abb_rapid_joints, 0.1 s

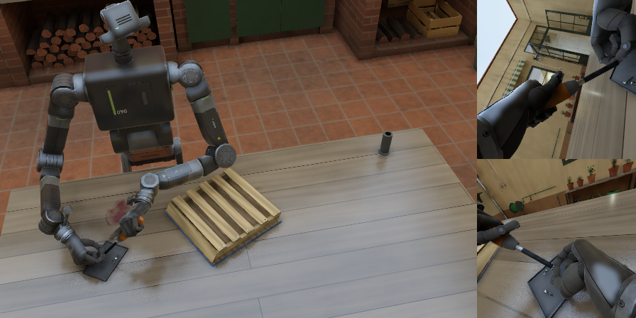R joints 1 26 -7 93 77 -46 6, 445 -172 28, 2 82 -58, 100 -2 0, 0, tips 18 41 106, 19 53 108, 7 45 63, -11 43 56, -22 42 51. L joints 28 16 -67 101 -46 -49 37, 493 -50 125, 83 9 -55, -44 70 -57, 0, tips 66 -96 78, 22 -30 71, 6 -28 61, -11 -27 54, -28 -39 69. Torso joints 325. Base. Camera 1534 163 1415, -72 10 -68, 18 98 -4
T_ROB_R: MoveAbsJ [1.2,26.1,-6.5,92.6,77.2,-46.2,5.6], vmax, fine, tool0;
T_ROB_R: g_MoveTo 0.0;
T_ROB_R: Set_thumb [17.9,41.1,105.6];
T_ROB_R: Set_index [19.3,53.4,107.7];
T_ROB_R: Set_middle [6.6,45.0,62.5];
T_ROB_R: Set_ring [-10.5,42.9,56.2];
T_ROB_R: Set_little [-21.8,41.5,51.0];
T_ROB_L: MoveAbsJ [27.8,15.7,-66.7,101.1,-45.7,-48.8,37.4], vmax, fine, tool0;
T_ROB_L: g_MoveTo 0.0;
T_ROB_L: Set_thumb [65.9,-95.9,78.1];
T_ROB_L: Set_index [21.6,-30.1,71.4];
T_ROB_L: Set_middle [5.7,-28.3,60.9];
T_ROB_L: Set_ring [-11.0,-26.7,54.1];
T_ROB_L: Set_little [-27.7,-39.3,69.1];
Set_torso [324.5];
Set_base [0.0,0.0,0.0];

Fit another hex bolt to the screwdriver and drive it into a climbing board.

T_ROB_R: Set_thumb [18.8,47.5,101.3];
T_ROB_R: Set_index [20.0,49.2,105.7];
T_ROB_R: Set_middle [6.6,45.2,63.2];
T_ROB_R: Set_ring [-10.7,43.2,56.0];
T_ROB_R: Set_little [-21.1,41.7,51.6];
T_ROB_L: MoveAbsJ [27.7,17.5,-66.9,99.8,-52.1,-41.6,42.4], vmax, fine, tool0;
T_ROB_L: Set_thumb [64.3,-95.4,80.1];
T_ROB_L: Set_index [21.8,-29.4,67.3];
T_ROB_L: Set_middle [5.6,-30.7,58.9];
T_ROB_L: Set_ring [-11.1,-27.9,50.6];
T_ROB_L: Set_little [-27.8,-39.6,67.4];
